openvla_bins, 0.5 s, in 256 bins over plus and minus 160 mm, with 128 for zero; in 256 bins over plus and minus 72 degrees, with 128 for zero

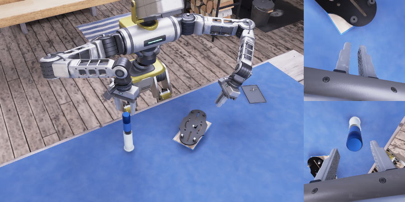R -108 34 1206, 1 74 67, -90 -30 33, 58. L 327 10 1449, -42 72 55, -19 -66 73, 15. Base. Camera 1854, 0 -74 -68

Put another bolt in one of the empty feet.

128 128 128 128 128 128 135 196 90 176 130 145 121 44 128 128 128
